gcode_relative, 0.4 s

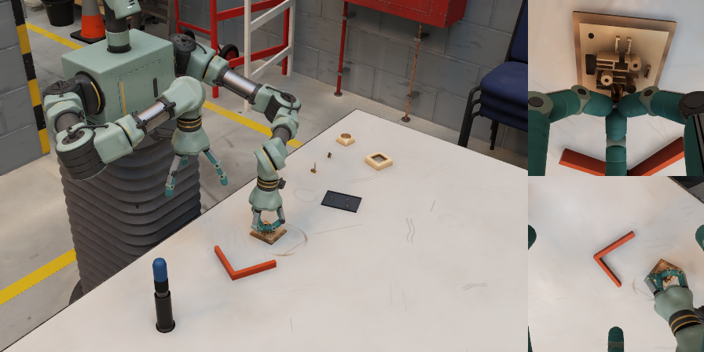R 431 -137 280, 0 0 -100, 0 100 0, 142, tips 0 -82 147, 71 41 147, -71 41 147. L 511 56 29, -1 -10 -99, 80 60 -7, 1, tips 0 10 133, 10 -6 133, -3 -2 130. Base. Camera 1406 -1093 1204, -51 65 -56, 78 62 2

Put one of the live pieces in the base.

T2 G91 G1 X2.4 Y0.1 Z-0.5 A0.0 B0.0 C0.0 S0.0
T2 M100 (middle) 1.1 0.0 -0.8
